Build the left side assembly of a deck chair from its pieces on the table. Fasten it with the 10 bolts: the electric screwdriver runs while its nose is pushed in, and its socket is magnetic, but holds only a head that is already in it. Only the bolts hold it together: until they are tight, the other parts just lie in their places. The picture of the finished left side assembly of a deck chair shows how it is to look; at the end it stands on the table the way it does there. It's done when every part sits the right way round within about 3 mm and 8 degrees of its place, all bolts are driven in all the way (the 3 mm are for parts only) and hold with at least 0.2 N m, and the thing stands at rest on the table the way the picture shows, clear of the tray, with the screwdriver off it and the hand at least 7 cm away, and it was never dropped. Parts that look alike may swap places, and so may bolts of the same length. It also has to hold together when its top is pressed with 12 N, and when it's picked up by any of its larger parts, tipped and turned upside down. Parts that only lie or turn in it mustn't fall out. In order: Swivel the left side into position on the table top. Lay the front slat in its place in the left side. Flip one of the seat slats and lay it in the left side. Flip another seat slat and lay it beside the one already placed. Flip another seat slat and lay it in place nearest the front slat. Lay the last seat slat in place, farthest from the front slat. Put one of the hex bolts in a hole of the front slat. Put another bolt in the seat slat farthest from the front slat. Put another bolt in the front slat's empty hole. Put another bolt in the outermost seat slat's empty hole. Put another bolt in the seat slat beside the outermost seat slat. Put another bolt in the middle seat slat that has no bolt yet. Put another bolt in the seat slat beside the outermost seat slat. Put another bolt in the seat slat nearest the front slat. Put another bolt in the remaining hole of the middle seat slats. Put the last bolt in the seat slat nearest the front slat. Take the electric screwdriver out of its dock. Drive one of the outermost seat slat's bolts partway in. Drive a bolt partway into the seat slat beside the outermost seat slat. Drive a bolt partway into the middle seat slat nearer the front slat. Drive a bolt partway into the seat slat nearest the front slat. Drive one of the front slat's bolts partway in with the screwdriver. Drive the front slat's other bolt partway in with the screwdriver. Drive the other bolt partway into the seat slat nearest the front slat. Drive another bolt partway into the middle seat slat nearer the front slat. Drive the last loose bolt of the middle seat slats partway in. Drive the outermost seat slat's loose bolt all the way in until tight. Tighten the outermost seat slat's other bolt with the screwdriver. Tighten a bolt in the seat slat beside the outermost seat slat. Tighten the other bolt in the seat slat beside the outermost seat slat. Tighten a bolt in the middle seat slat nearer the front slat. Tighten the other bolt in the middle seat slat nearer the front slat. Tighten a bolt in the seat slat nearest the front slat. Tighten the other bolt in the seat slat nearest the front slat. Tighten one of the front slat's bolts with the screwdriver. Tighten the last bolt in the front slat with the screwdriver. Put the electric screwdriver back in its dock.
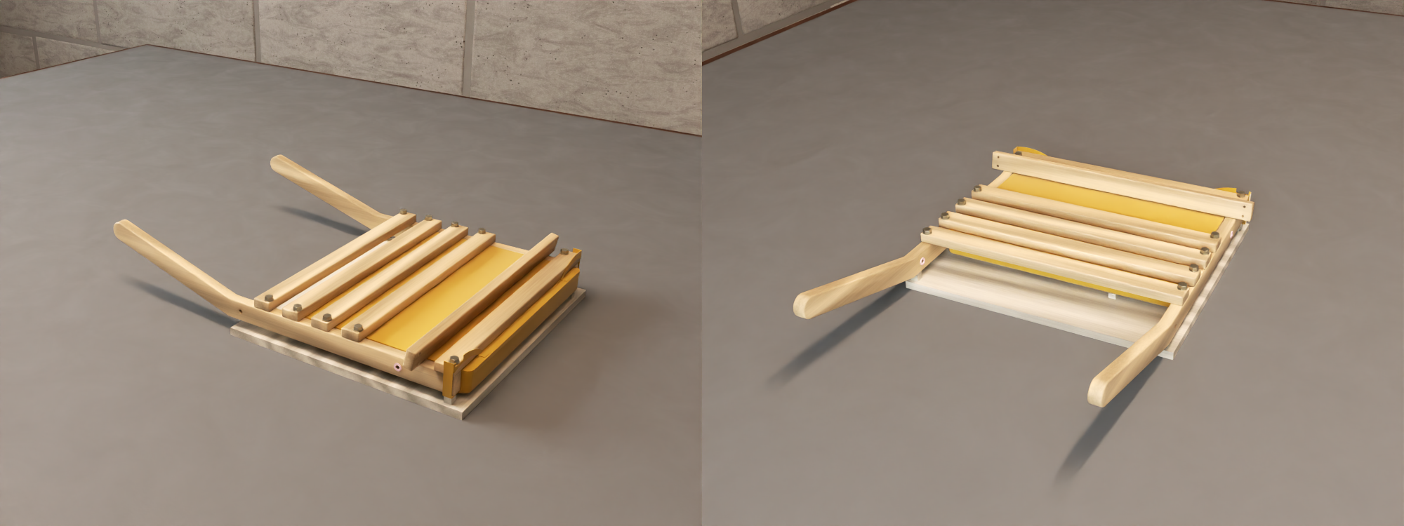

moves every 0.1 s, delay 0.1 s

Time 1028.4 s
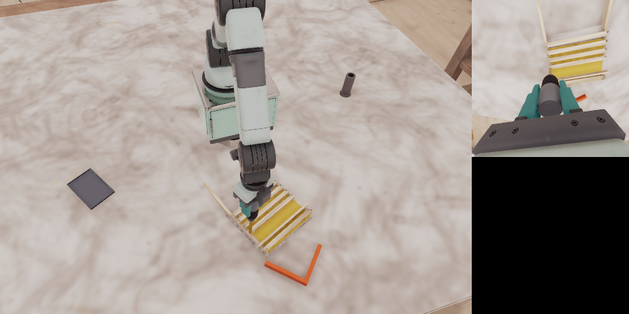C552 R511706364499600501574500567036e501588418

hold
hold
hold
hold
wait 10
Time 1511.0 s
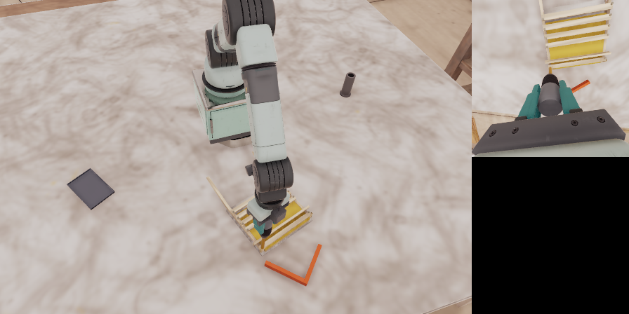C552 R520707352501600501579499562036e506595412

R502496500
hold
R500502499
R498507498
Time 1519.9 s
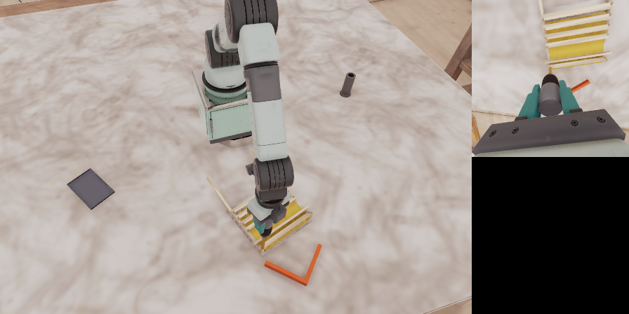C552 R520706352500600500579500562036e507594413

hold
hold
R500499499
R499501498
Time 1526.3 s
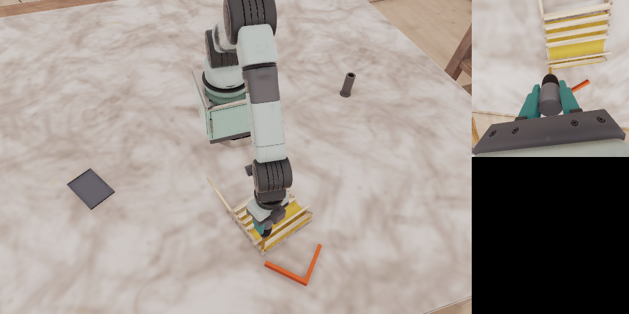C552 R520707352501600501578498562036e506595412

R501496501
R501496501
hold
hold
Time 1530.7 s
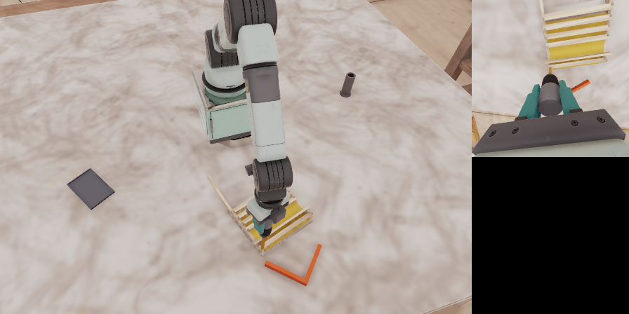C552 R520707352501600500578499562036e507594412

R500497501
R501496502
R501498501
hold
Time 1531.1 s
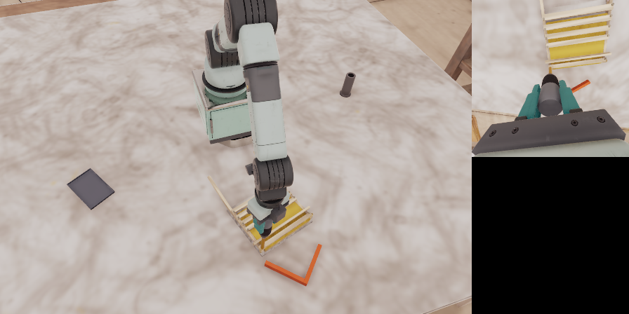C552 R520706352500600500579500562036e507594413

hold
hold
hold
hold
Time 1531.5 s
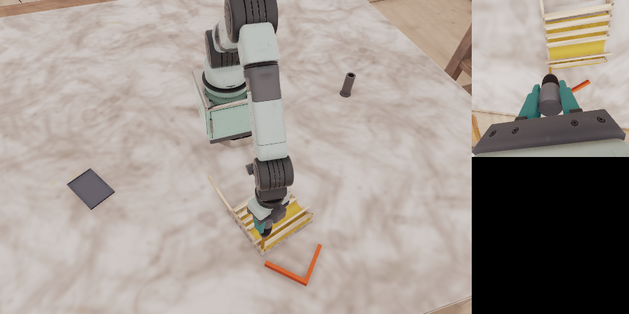C552 R520706352500600500579500562036e507594413

hold
hold
R499499500
R498500499
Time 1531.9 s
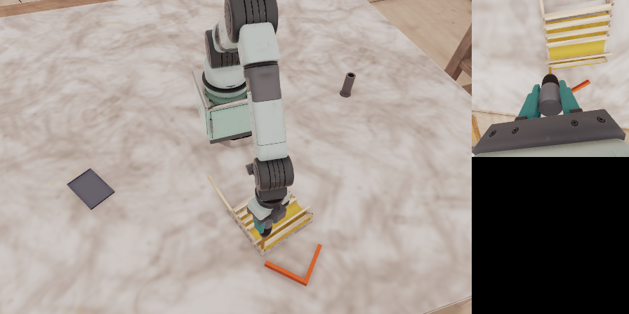C552 R520706352500600500579500562036e507594413

R497505498
R497506498
R499500500
R501496502
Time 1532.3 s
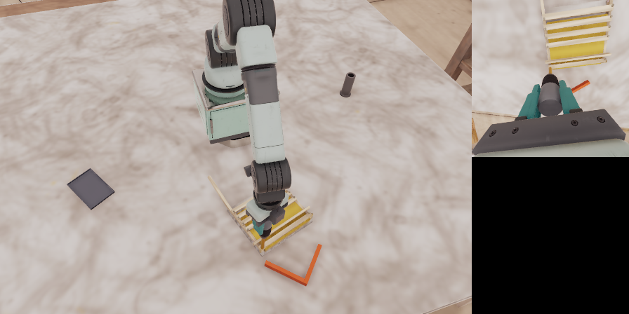C552 R519707352501600501578498563036e506595412

R501497501
R500497500
hold
R500498500
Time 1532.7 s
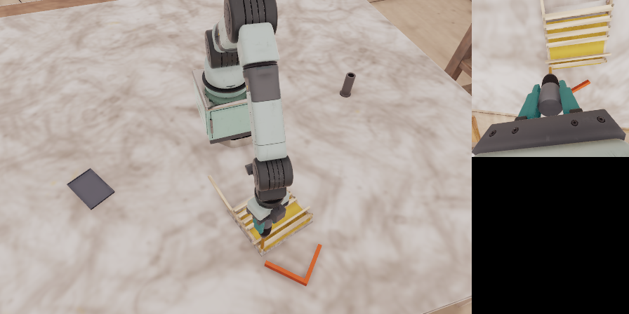C552 R520706352500600500579500562036e507594413

hold
hold
hold
hold
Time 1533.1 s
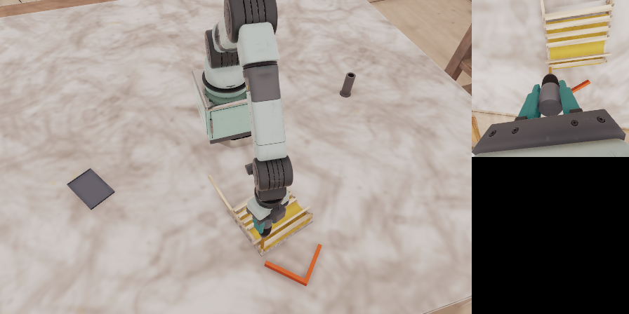C552 R520706352500600500579500562036e507594413

R499499500
R498500499
R498505498
R498509498
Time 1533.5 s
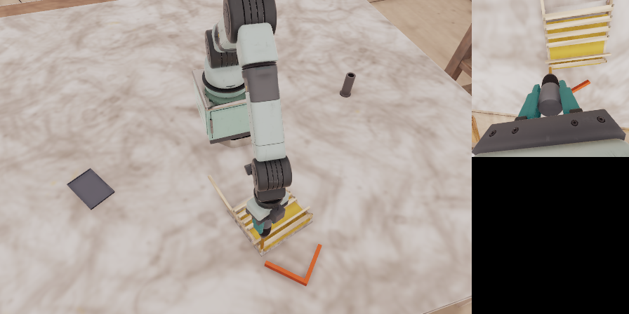C552 R519707352501600501579499562036e506595412

R499504499
R501497500
R501497500
R501499500
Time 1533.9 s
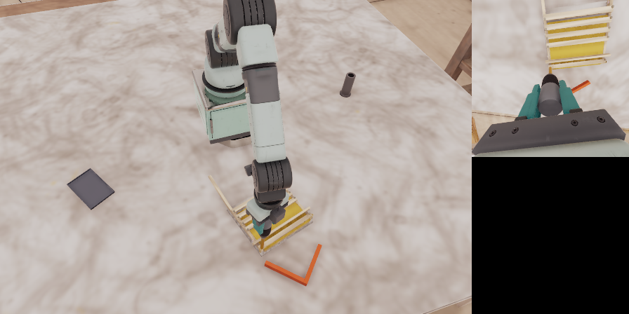C552 R519706352500600501579499562036e507595412

hold
hold
hold
hold
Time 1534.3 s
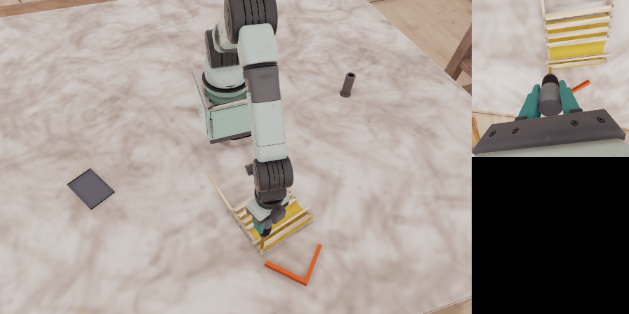C552 R520706352500600501579500562036e507594413

hold
hold
R500499500
R499499499
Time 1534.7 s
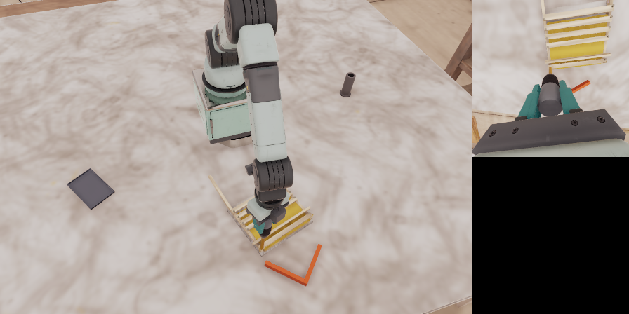C552 R520706352500600500579500562036e507594413

R498504498
R497508498
R498504500
R501497501
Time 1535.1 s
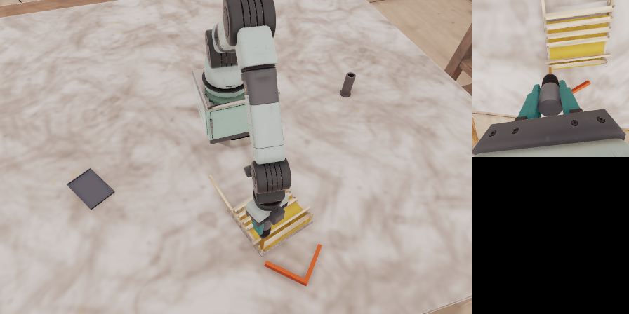C552 R519707352501600501578499563036e506595412

R501496501
hold
hold
hold
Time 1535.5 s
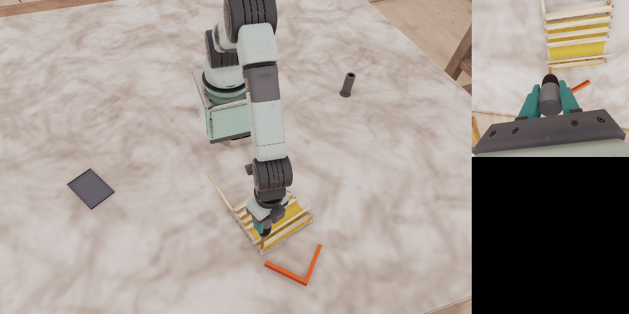C552 R519706352500600500579500562036e507594413

hold
hold
hold
hold
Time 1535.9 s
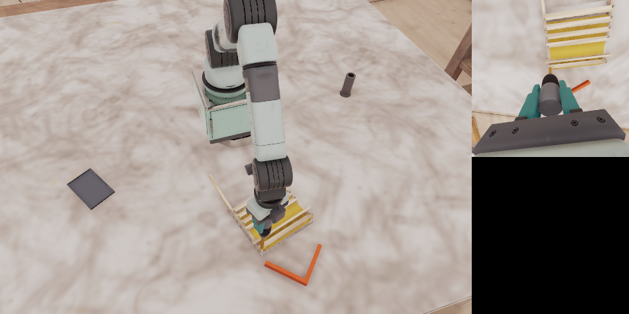C552 R519706352500600500579500562036e507594413

hold
hold
hold
hold
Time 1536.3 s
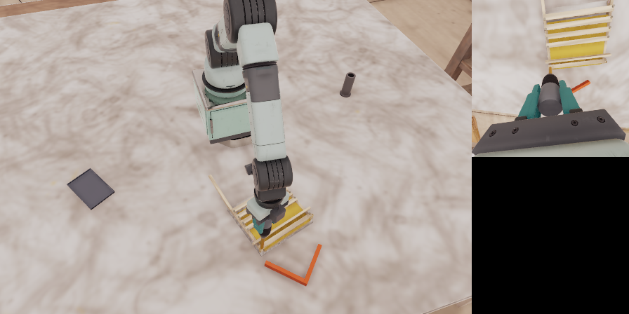C552 R519706352500600500579500562036e507594413

hold
hold
hold
hold
